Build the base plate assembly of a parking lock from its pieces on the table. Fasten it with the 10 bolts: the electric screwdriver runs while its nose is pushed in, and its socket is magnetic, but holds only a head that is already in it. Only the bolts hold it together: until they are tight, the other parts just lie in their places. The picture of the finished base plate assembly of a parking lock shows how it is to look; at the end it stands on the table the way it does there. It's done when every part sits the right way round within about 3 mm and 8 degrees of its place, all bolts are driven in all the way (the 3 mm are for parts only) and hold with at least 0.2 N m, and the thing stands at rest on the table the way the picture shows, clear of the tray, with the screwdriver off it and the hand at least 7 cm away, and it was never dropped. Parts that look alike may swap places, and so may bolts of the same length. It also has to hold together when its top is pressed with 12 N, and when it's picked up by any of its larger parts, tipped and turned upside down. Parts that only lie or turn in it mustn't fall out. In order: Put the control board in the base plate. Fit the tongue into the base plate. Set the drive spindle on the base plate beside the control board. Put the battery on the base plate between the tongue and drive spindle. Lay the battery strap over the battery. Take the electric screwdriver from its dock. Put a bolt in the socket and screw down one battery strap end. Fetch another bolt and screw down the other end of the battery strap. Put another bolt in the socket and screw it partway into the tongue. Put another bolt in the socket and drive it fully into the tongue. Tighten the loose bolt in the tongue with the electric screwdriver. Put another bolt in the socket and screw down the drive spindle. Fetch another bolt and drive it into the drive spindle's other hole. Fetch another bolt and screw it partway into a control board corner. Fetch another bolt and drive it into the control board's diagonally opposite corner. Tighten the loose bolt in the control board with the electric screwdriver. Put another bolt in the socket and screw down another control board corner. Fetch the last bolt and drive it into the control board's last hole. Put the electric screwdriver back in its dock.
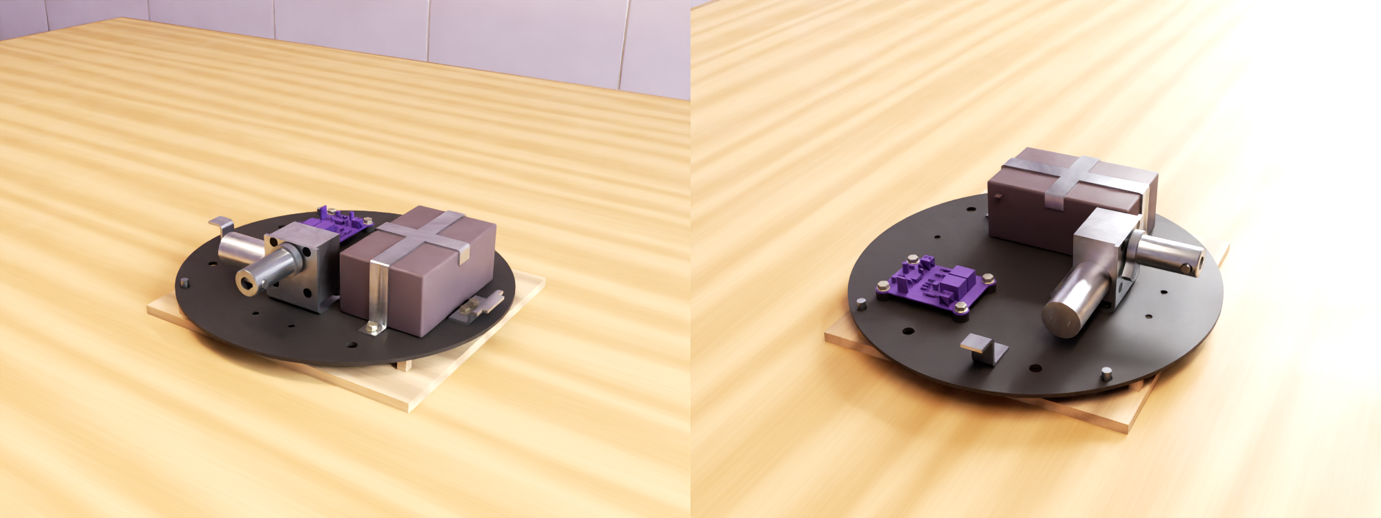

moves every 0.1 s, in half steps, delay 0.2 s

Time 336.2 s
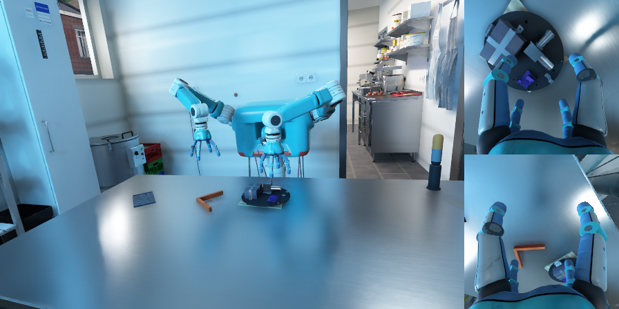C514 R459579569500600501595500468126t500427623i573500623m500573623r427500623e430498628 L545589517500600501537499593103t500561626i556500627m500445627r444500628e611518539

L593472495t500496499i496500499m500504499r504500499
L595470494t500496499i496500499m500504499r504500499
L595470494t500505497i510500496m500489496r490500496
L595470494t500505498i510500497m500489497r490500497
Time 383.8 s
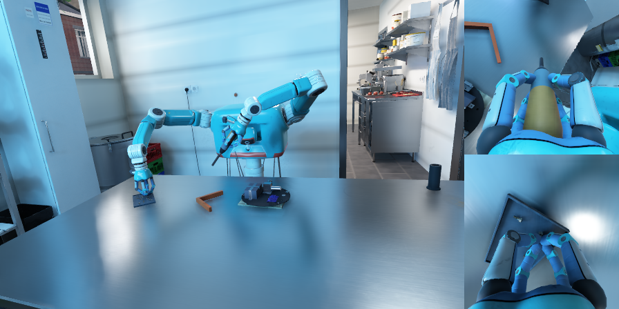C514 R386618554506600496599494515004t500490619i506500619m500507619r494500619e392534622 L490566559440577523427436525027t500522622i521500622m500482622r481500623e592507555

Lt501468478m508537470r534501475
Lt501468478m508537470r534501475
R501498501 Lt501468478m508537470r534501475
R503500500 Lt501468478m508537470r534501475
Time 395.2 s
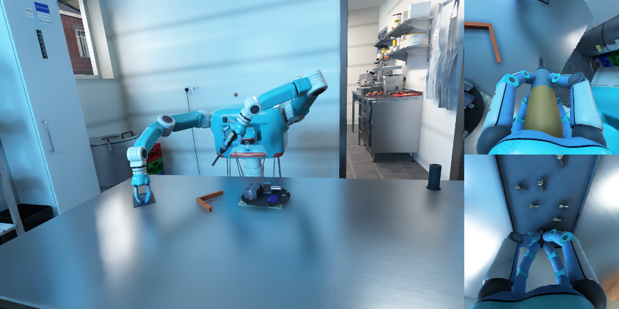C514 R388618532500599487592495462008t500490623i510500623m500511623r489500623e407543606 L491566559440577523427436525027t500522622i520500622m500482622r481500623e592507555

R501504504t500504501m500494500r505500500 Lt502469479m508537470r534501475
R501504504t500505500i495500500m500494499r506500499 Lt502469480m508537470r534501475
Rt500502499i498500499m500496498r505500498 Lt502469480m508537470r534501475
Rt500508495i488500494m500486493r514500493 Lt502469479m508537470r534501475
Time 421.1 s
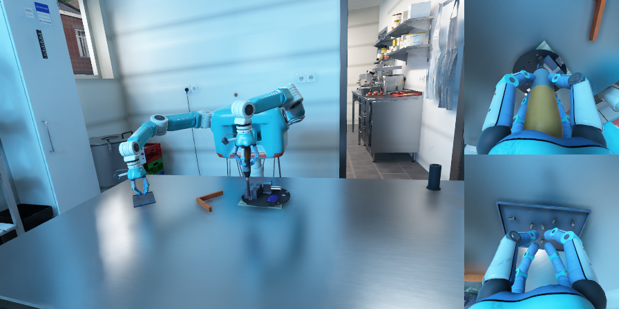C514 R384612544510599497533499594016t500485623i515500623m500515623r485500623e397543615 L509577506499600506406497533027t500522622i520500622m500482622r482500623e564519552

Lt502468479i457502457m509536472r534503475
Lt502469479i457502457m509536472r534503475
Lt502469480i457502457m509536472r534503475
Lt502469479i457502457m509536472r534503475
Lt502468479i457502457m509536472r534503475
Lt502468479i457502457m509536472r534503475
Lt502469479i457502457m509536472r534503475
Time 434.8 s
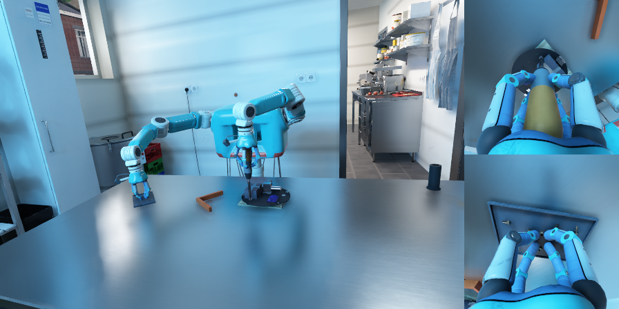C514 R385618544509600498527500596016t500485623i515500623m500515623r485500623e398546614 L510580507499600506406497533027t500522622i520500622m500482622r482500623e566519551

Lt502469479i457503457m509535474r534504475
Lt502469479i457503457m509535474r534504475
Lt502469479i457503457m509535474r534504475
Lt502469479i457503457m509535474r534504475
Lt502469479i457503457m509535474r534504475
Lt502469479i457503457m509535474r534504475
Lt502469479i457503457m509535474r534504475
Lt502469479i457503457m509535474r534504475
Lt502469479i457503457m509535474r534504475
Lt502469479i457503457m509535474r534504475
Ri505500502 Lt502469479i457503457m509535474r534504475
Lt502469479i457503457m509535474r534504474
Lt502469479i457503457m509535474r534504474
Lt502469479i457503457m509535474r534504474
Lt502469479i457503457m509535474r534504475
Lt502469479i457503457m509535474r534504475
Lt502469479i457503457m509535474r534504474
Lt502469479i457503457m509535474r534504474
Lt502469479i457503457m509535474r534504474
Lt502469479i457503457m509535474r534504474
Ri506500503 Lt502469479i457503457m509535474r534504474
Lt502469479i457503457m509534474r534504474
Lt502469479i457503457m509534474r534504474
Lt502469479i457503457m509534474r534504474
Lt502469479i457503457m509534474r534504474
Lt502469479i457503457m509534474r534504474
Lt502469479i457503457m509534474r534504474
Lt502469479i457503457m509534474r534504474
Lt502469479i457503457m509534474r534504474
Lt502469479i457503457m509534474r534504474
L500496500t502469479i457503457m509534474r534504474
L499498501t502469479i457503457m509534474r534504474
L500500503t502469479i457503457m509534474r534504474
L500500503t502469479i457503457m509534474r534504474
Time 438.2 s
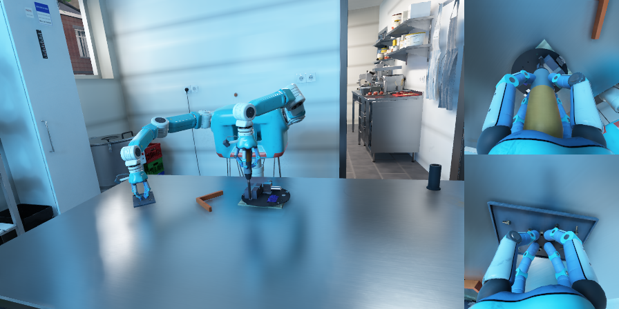C514 R384618544509600498527500596016t500485623i515500623m500515623r485500623e398546614 L510580507499600506406497533027t500522622i520500622m500482622r482500623e566519551

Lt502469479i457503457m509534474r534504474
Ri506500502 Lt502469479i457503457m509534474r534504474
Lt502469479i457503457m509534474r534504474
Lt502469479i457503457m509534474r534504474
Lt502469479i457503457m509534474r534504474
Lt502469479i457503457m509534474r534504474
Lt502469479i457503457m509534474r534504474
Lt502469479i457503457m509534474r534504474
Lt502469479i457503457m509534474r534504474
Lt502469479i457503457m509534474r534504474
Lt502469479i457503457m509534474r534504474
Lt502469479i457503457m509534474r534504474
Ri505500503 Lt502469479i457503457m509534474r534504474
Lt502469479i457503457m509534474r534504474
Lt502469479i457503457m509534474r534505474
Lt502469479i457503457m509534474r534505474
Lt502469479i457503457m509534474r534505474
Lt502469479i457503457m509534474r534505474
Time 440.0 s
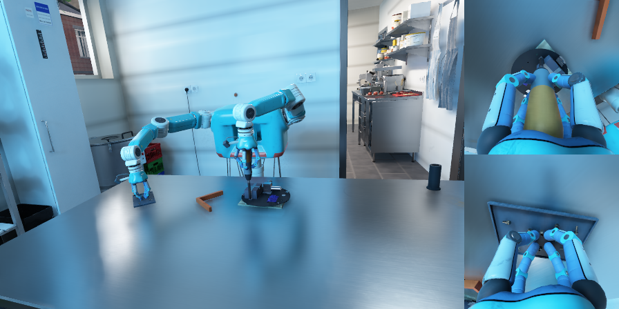C514 R384618544509600498527500596016t500485623i515500623m500515623r485500623e398546614 L510580507499600505406497533027t500522622i520500622m500482622r482500623e566519551

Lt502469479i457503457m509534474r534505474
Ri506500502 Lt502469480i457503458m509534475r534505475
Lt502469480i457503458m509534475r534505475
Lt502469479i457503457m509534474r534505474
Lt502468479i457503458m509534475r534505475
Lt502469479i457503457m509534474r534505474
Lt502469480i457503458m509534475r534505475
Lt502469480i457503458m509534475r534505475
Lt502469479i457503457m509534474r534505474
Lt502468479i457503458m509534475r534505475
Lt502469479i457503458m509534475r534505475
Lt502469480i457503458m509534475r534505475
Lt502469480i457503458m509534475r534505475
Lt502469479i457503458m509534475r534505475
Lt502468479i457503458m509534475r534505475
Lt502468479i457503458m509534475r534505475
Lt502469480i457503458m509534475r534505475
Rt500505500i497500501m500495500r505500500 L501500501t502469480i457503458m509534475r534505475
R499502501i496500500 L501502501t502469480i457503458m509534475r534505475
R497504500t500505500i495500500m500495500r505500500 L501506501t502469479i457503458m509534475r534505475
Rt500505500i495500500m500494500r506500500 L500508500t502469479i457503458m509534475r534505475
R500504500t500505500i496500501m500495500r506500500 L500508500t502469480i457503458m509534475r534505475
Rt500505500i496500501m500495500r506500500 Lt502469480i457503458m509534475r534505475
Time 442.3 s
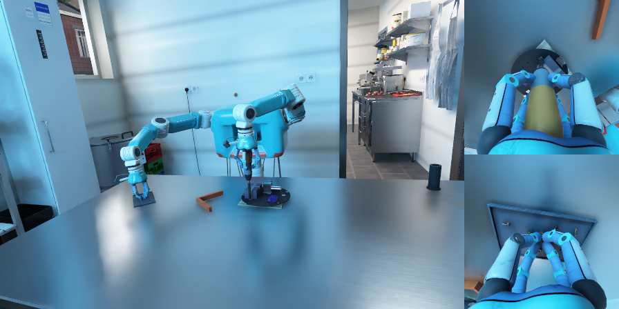C514 R384618544509600498527500596005t500491623i510500623m500509623r490500624e398547613 L510581507498600505406497533027t500522622i520500622m500482622r482500623e566520551

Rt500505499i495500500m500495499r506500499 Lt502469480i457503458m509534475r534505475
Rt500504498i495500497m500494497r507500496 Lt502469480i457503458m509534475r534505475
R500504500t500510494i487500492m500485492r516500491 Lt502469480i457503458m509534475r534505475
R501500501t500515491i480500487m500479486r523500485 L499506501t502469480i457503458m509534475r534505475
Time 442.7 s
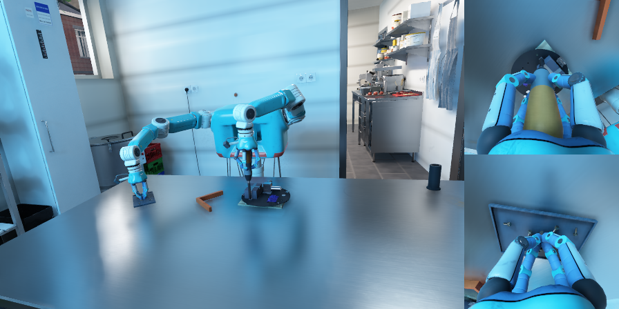C514 R384618544509600498527500596000t500494624i507500624m500507624r492500625e398547613 L510581507498600505406497533027t500522622i520500622m500482622r482500623e566520551

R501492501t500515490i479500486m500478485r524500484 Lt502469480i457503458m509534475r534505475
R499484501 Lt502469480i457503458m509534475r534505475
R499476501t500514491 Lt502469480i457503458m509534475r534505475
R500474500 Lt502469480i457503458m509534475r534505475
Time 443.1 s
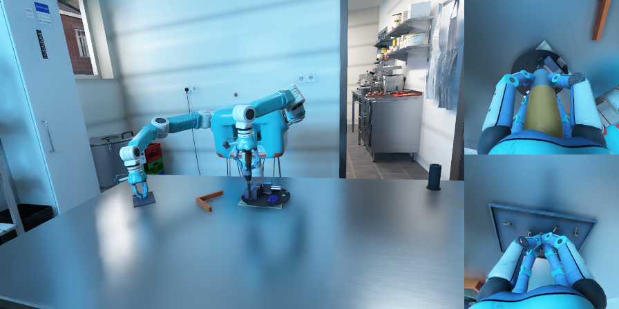C514 R384616544509600498527499596000t500496623i505500623m500506623r493500624e398546613 L510581507498600505406497533027t500522622i520500622m500482622r482500622e566520551

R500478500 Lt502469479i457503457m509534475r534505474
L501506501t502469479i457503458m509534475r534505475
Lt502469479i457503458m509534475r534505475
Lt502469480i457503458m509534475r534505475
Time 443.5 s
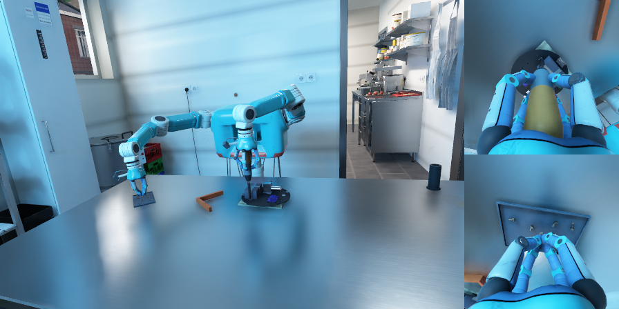C514 R384613544509600498527500596000t500496623i505500623m500506623r493500624e398544614 L510581507498600505406497533027t500522622i520500622m500482622r482500622e566520551

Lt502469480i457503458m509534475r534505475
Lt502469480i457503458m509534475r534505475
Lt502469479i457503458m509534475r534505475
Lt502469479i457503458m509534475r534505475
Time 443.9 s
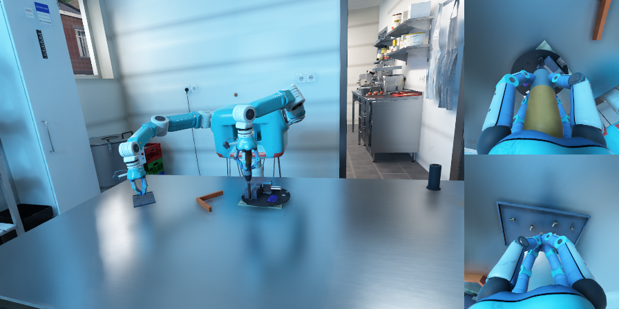C514 R384613544509600498527500596000t500496623i505500623m500506623r493500624e398544614 L510581507498600505406497533027t500522622i520500622m500482622r482500622e566520551

Lt502469479i457503458m509534475r534505475
Lt502469479i457503458m509534475r534505475
Lt502469479i457503458m509534475r534505475
Lt502469480i457503458m509534476r534505475
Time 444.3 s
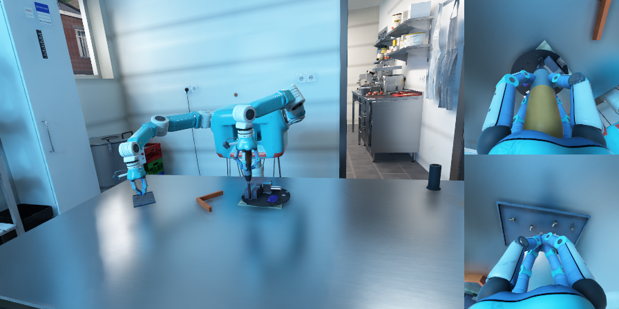C514 R384613544509600498527500596000t500496623i505500623m500506623r493500624e398544614 L510582507498600505406497533027t500522622i520500622m500482622r482500622e566520551

Lt502469480i457503458m509534476r534505475
Lt502469479i457503458m509534475r534505475
Lt502469479i457503458m509534475r534505475
Lt502469479i457503458m509534475r534505475
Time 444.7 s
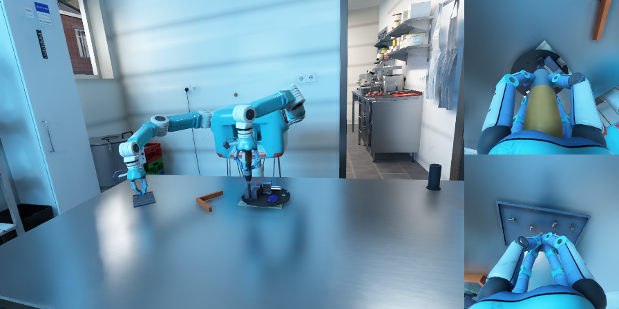C514 R384613544509600498527499596000t500496623i505500623m500506623r493500624e398544614 L510582507498600505406497533027t500522622i520500622m500482622r482500622e566520551

Lt502469480i457503458m509534476r534505475
Lt502469480i457503458m509534476r534505475
Lt502469479i457503458m509534475r534505475
Lt502469479i457503458m509534475r534505475
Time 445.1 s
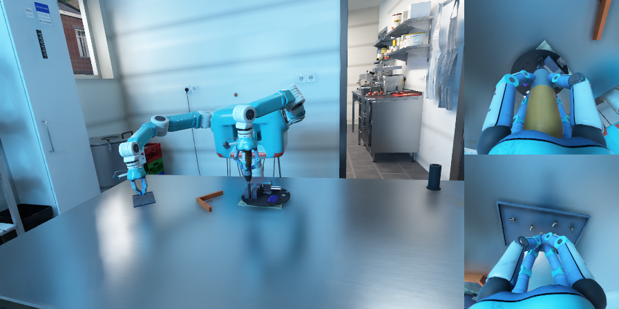C514 R384613544509600498527500596000t500496623i505500623m500506623r493500624e398544614 L510582507498600505406497533027t500522622i520500622m500482622r482500622e566520551

Lt502469479i457503458m509534475r534505475
Lt502469480i457503458m509534476r534505475
Lt502469480i457503458m509534476r534505475
Lt502469479i457503458m509534475r534505475
Lt502469479i457503458m509534475r534505475
Lt502469479i457503458m509534475r534505475
Lt502469480i457503458m509534476r534505475
Lt502469480i457503458m509534476r534505475
Lt502469479i457503458m509534475r534505475
Lt502469479i457503458m509534475r534505475
Lt502469479i457503458m509534475r534505475
Lt502469479i457503457m509534475r534505475
Lt502469479i457503457m509534475r534505475
Lt502469479i457503457m509534475r534505475
Lt502469480i457503458m509534476r534505475
Lt502469479i457503457m509534475r534505475
Lt502469479i457503457m509534475r534505475
Lt502469479i457503457m509534475r534505475
Lt502469479i457503457m509534475r534505475
Lt502469479i457503457m509534475r534505475
Lt502469479i457503457m509534475r534505475
Lt502469479i457503457m509534475r534505475
Lt502469479i457503457m509534475r534505475
Lt502469479i457504457m509534475r534505475
Lt502469479i457504457m509534475r534505475
R511496503497494500500 Lt502469479i457504457m509534475r534505475
R525496506493484499500 Lt502469479i457504457m509534475r534505475
R547492510486470500500 Lt502469479i457504457m509533475r534505475
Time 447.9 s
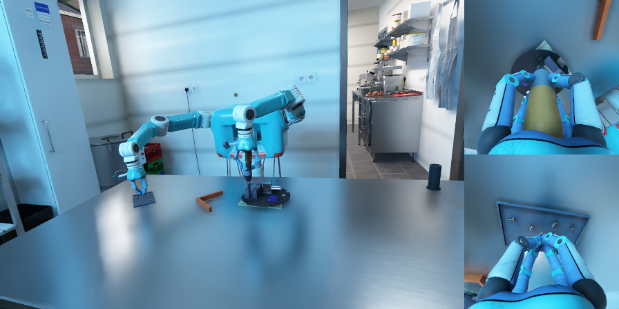C514 R385613544510599497524501597000t500496623i505500623m500506623r493500624e397544614 L510582507498600505406497533027t500522622i520500622m500482622r482500622e566520551

R566492513480458500500 L503504503t502469479i457504457m509533475r534505475
R583490516475448500500e471470545 Lt502469479i457504458m509533476r534505475
R593488518473442501500 Lt502469479i457504458m509533476r534505475
R597490519472440500500 Lt502469479i457504458m509533476r534505475
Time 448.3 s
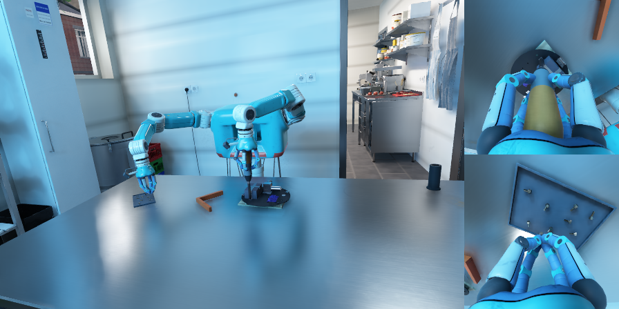C514 R401611546512598484490517598000t500496623i505500623m500506623r493500624e391538623 L510581507498600505406497533027t500522622i520500622m500482622r482500622e566519551

R597498519473440498500 Lt502469479i457504458m509533476r534505475
R596492515472440500500 L501504501t502469479i457504458m509533476r534505475
R596490518473438501500 Lt502469479i457504458m509533476r534505475
R596490518472438500500 Lt502469479i457504458m509533476r534505475
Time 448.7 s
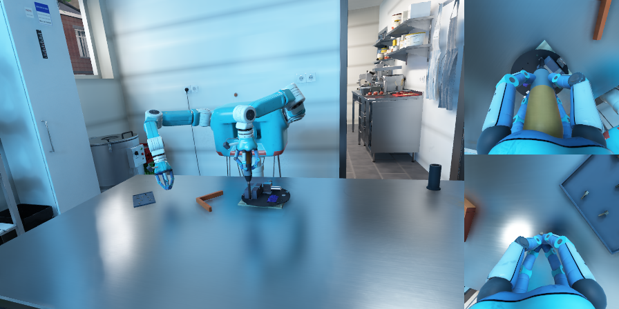C514 R420610550521594473453534582000t500496623i505500623m500506623r493500624e387536630 L510582507498600505406497533027t500522622i520500622m500482622r482500622e566519551

R595492517472440500500 Lt502469479i457504458m509533476r534505475
R593492515472440500500e503508492 L500504503t502469479i457504458m509533476r534505475
R595492517472438500500 Lt502469479i457504458m509533476r534505475
R595492517473438501500 Lt502469479i457504458m509533476r534505475
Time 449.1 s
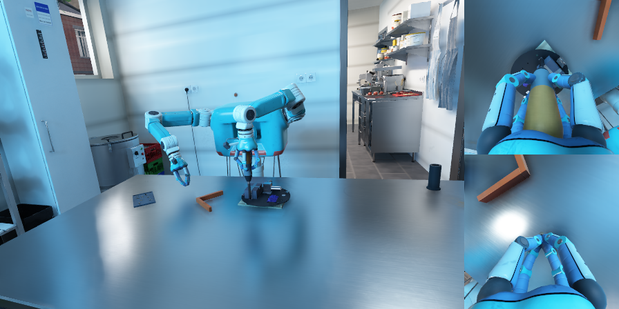C514 R444609554537587466420548537000t500496623i505500623m500506623r493500624e387538630 L510582507498600505406497533027t500522622i520500622m500482622r482500622e566519551

R596492518472440500500 Lt502469479i457504458m509533476r534505475
R595496519472440500500 L501504501t502469479i457504458m509533476r534505475
R595496517473438501500 Lt502468479i457504458m509534476r534505475
R590494515475442500500 L500506500t502469479i457504458m509533476r535505475
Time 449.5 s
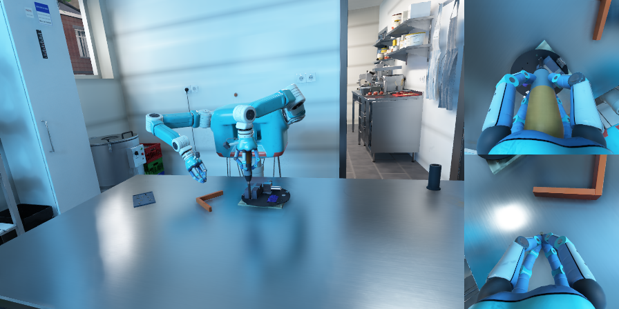C514 R465608558552580469414550486000t500496623i505500623m500506623r493500624e389542625 L510582507498600505405497532027t500523622i520500622m500482622r481500623e566520551

R582492512477448500500 Lt502469479i457504458m509533476r535505475
R565492509480460500500e523514469 Lt502469479i457504458m509534476r535505475
R547494508486472500500 L503504503t502469479i457504458m509534476r535505475e499502501
R527496507493484499500 Lt502469479i457504458m509534476r535505475
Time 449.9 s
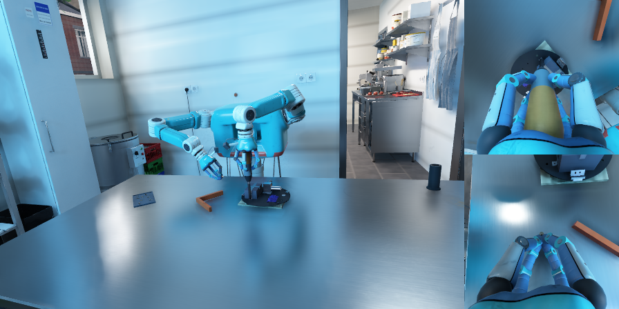C514 R480607561561576476425545453000t500496623i505500623m500506623r493500624e394547618 L510582507498600505405497532027t500522622i520500622m500482622r481500623e566520551

R508496503497494500500 L501504501t502469479i457504458m509534476r535505475
R501498501500498500500 Lt502469479i457504458m509534476r535505475
Lt502469479i457504458m509534476r535505475
Lt502469479i457504458m509534476r535505475
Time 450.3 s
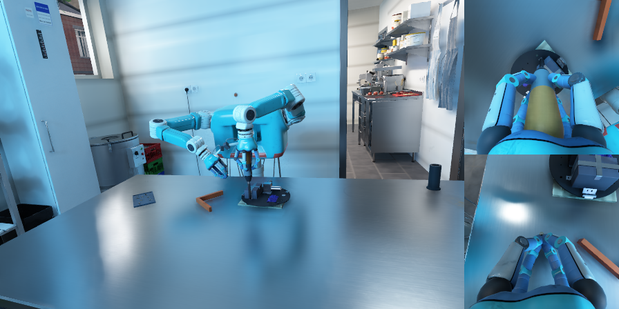C514 R483606562563575478429544445000t500496623i505500623m500506623r493500624e395548616 L510582507498600505406497533027t500522622i520500622m500482622r481500623e566520551

Lt502469479i457504458m509534476r535505475
Lt502469479i457504458m509534476r535505475
Lt502469479i457504458m509534476r535505475
Lt502469479i457504458m509534476r535505475
Lt502469479i457504458m509534475r535505474
Lt502469479i457504458m509534475r535505474
Lt502469479i457504458m509534476r535505475
Lt502469479i457504458m509534476r535505475
Lt502469479i457504458m509534476r535505475
Lt502469479i457504458m509534475r535505474
Lt502469479i457504458m509534475r535505474
Lt502469479i457504458m509534475r535505474
Lt502469479i457504458m509534476r535505475
Lt502469479i457504458m509534476r535505475
Lt502469479i457504458m509534475r535505474
Lt502469479i457504458m509534475r535505474
Lt502469479i457504458m509534475r535505474
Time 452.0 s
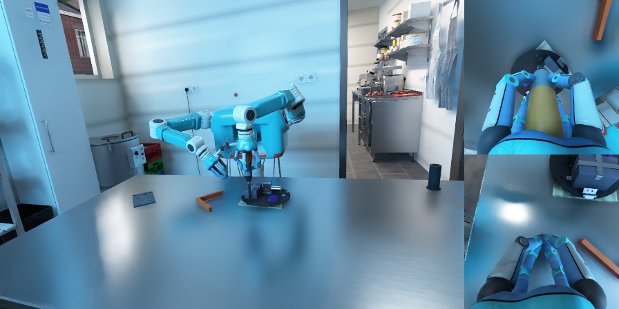C514 R483607562563575479429544445000t500496623i505500623m500506623r493500624e395548616 L510582507498600505406497533027t500522622i520500622m500482622r481500623e566520551

Lt502469479i457504458m509534476r535505475
Lt502469479i457504458m509534476r535505475
Lt502469479i457504458m509534475r535505474
Lt502469479i457504458m509534475r535505474
Lt502469479i457504458m509534475r535505474
Lt502469479i457504458m509534475r535505474
Lt502469479i457504458m509534476r535505474
Lt502469479i457504458m509534476r535505474
Lt502469479i457504458m509534475r535505474
Lt502469479i457504458m509534475r535505474
Lt502469479i457504458m509534476r535505474
Lt502469479i457504458m509534476r535505474
Lt502469479i457504458m509534476r535505474
Lt502469479i457504458m509534475r535505474
Lt502469479i457504458m509534475r535505474
Lt502469479i457504458m509534476r535505474
Lt502469479i457504458m509534476r535505474
Lt502469479i457504458m509534476r535505474
Lt502469479i457504458m509534476r535505474
Lt502469479i457504458m509534476r535505474
